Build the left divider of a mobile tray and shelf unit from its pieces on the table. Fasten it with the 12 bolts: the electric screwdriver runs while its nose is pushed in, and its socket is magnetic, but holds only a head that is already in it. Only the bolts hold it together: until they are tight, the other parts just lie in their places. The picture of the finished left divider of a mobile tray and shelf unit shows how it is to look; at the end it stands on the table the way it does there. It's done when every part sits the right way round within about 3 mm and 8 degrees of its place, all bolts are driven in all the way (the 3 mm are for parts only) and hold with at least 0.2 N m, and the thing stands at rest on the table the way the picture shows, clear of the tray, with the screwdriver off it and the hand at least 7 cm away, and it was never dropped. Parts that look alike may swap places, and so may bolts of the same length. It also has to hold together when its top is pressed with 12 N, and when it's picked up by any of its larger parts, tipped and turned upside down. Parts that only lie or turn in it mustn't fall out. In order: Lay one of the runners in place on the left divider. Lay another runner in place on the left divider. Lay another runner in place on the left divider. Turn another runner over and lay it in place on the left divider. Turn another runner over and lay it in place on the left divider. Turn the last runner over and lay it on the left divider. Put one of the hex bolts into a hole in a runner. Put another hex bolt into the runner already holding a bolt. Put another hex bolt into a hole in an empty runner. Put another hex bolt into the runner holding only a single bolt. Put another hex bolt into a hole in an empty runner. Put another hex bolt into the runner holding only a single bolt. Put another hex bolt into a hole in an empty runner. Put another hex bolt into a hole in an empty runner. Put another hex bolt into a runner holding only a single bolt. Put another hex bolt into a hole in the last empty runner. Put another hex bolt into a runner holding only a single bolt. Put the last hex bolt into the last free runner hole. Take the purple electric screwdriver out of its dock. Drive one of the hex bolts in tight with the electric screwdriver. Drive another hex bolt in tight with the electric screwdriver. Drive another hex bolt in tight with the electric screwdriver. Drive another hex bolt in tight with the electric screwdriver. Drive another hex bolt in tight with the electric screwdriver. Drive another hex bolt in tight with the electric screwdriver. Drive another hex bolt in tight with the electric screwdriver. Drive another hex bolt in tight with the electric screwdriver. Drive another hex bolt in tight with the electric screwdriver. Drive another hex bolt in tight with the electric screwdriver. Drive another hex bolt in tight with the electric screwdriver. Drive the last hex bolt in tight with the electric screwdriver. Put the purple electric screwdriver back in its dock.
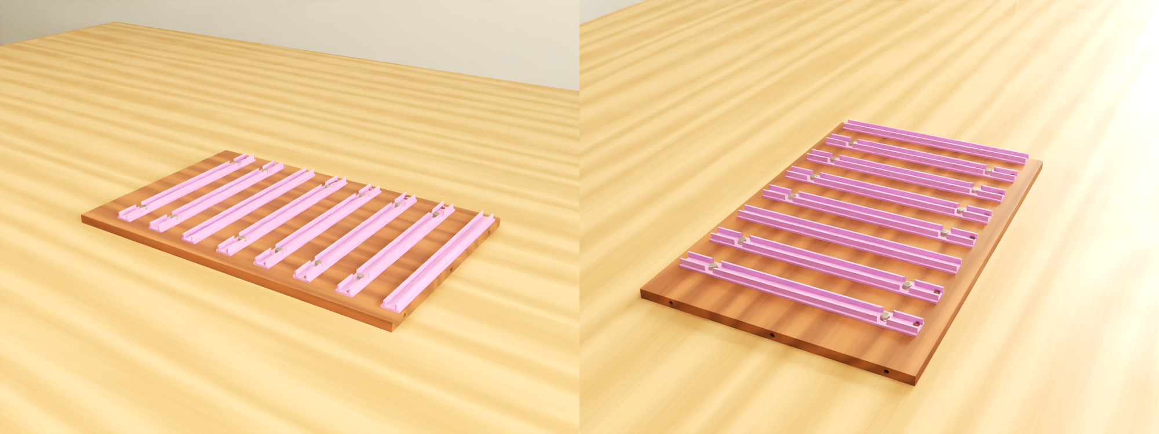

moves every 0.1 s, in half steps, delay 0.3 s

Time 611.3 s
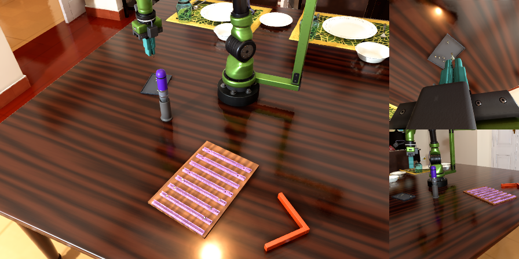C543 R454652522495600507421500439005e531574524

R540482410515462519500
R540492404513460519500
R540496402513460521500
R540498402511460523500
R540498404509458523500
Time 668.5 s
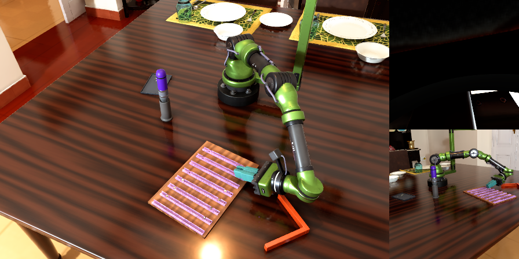C543 R526699415424532556441500420005e559643450

hold
R500500502
hold
hold
hold
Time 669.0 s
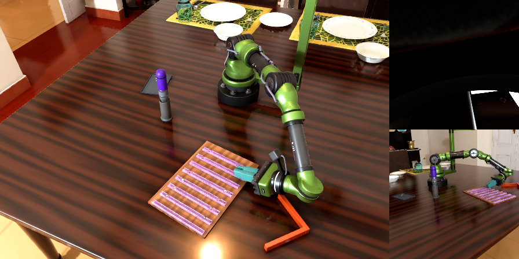C543 R526699415424532556441500420005e559643450

R500500500
hold
hold
hold
R498498500
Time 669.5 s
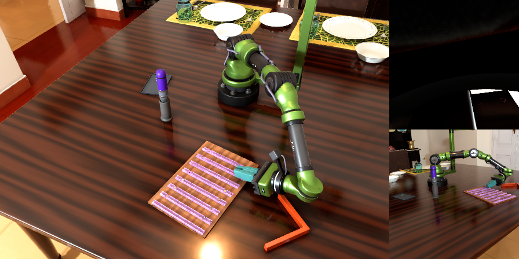C543 R526699415424532556441500420005e559643450

hold
hold
hold
hold
hold
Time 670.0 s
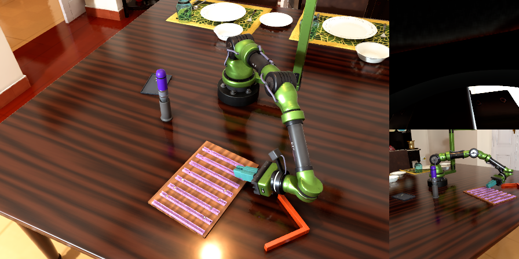C543 R526698415424532556441500420005e559643450

hold
hold
R502500498
R502502498
hold
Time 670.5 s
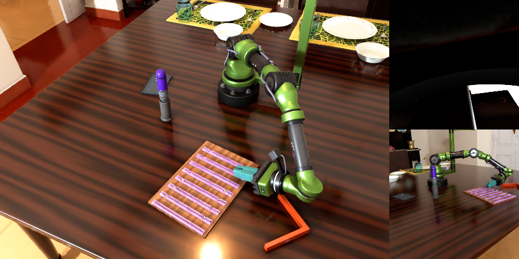C543 R526698415424532556441500420005e559642450

hold
R500500500500498500500
hold
hold
hold
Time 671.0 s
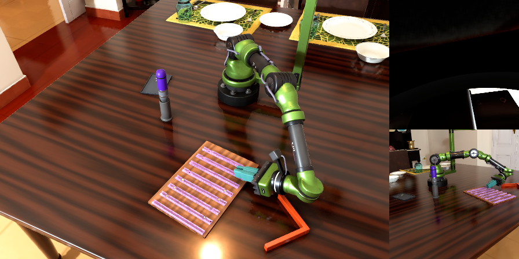C543 R526698415424532556441500420005e559643450

R500500500500500500514
R500500500500500500509
hold
hold
hold
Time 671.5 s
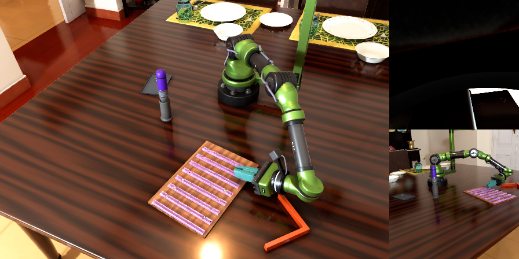C543 R526698415423532556441500419005e559643450

hold
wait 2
R500498500500500500504
R500494500
R500490500500500500514
R500486500
